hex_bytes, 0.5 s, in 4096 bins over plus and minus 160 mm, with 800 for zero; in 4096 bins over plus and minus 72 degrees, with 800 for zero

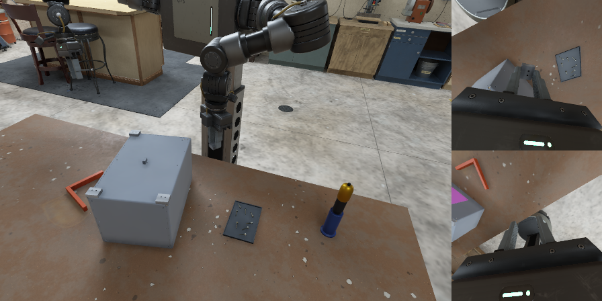R -567 392 1005, 13 97 -20, -73 22 64, 39. L -11 489 723, -1 100 0, 61 0 -79, 25. Base. Camera 678, 3 58 81, 100 -5 0

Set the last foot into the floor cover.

800800800800800800A455C15C66BA806805BF0D2B800800800
